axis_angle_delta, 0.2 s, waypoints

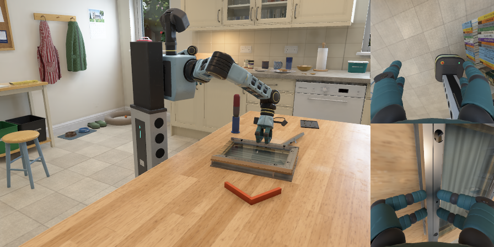R 126 -579 35, -37 -17 -91, -82 -40 41, 14, tips 19 -15 108, 19 15 108, -19 15 108, -19 -15 108. L 423 271 199, 0 0 -100, 0 -100 0, 112, tips 19 66 131, 19 -66 131, -19 -66 131, -19 66 131. Base. Camera -861 -1302 485, 59 76 -28, 79 -61 -1

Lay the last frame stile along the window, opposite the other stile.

right position: -0.2 -0.1 -0.1; rotation: 0.77 0.62 -0.17 0.2; gripper: 0.1; thumb: 0.0 0.3 -0.2; index: 0.0 -0.9 -0.6; middle: 0.0 -1.2 -1.1; ring: 0.0 0.8 -0.4
left position: 0.0 0.0 0.0; rotation: -0.46 -0.88 0.09 0.1
base: 0.0 0.0 0.0
